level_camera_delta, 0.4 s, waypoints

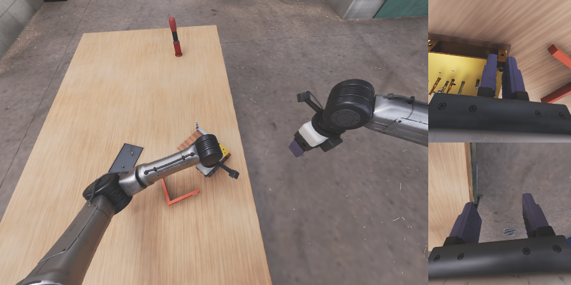R 261 427 218, 0 100 0, 90 0 43, 60. L -14 641 221, 2 100 -2, -69 0 -72, 12. Base. Head 2 62. Camera 703, 0 88 47, 100 0 0

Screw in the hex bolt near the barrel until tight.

R500500500500500500500 L502504499500455499497 B500500500 E499500
